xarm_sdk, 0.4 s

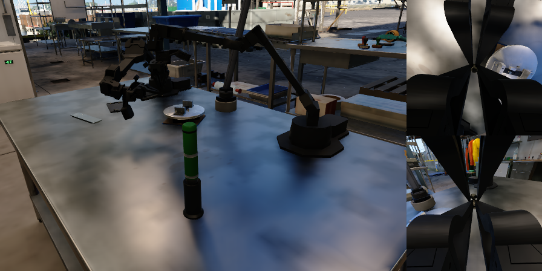R 366 25 148, -70 70 -13, 71 71 1, 3. L 358 33 170, 0 0 -100, -70 -71 0, 9. Camera 915 945 438, -58 -71 -40, -77 64 -3
right.set_servo_cartesian([366.0, 25.1, 148.5, 175.5, -82.3, 139.4])
right.set_gripper_position(37)
left.set_servo_cartesian([358.0, 32.9, 169.6, -179.9, -0.1, -44.7])
left.set_gripper_position(114)

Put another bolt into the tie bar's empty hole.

right.set_servo_cartesian([366.2, 25.5, 148.3, 175.6, -82.3, 139.1])
right.set_gripper_position(230)
left.set_servo_cartesian([358.0, 32.9, 169.6, -180.0, -0.1, -44.8])
left.set_gripper_position(0)
